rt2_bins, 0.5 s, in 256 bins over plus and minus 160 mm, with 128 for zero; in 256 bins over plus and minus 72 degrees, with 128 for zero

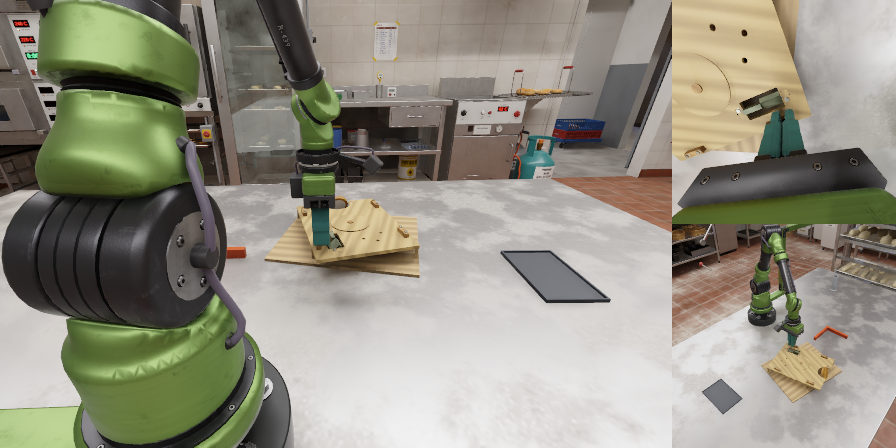R 316 -109 60, 0 0 -100, -100 -1 0, 6. Camera -174 -122 314, 90 -2 -43, -3 -100 -1

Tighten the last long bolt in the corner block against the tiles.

0 125 129 129 128 128 55 246
